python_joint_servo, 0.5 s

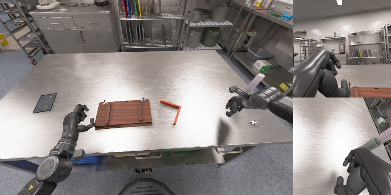R joints 45 79 -57 97 62 -54 59, 456 -472 55, -7 23 -97, 85 -50 -18, 17, tips 17 24 106, 17 69 108, 6 44 74, -10 41 66, -22 39 59. L joints -21 39 -9 132 -51 -26 111, 417 219 153, 78 -41 -48, -62 -36 -70, 19, tips 17 -23 106, 17 -71 108, 7 -43 75, -10 -40 66, -22 -39 60. Torso joints 272. Base. Camera 99 -6 600, 67 -4 -74, -6 -100 0
right.servo_j([0.786, 1.374, -1.001, 1.692, 1.078, -0.937, 1.025])
right.gripper.move(0.017)
right.move_thumb(0.017, 0.024, 0.106)
right.move_index(0.017, 0.069, 0.108)
right.move_middle(0.006, 0.044, 0.074)
right.move_ring(-0.010, 0.041, 0.066)
right.move_little(-0.022, 0.039, 0.059)
left.servo_j([-0.359, 0.673, -0.165, 2.312, -0.882, -0.446, 1.940])
left.gripper.move(0.019)
left.move_thumb(0.017, -0.023, 0.106)
left.move_index(0.017, -0.071, 0.108)
left.move_middle(0.007, -0.043, 0.075)
left.move_ring(-0.010, -0.040, 0.066)
left.move_little(-0.022, -0.039, 0.060)
torso.move(0.272)
base.move(0.000, 0.000, 0.000)

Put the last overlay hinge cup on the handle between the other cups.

right.servo_j([0.672, 1.554, -1.034, 1.597, 1.079, -0.691, 0.928])
right.move_thumb(0.017, 0.024, 0.107)
left.servo_j([-0.359, 0.672, -0.165, 2.313, -0.884, -0.448, 1.938])
left.move_thumb(0.017, -0.022, 0.106)
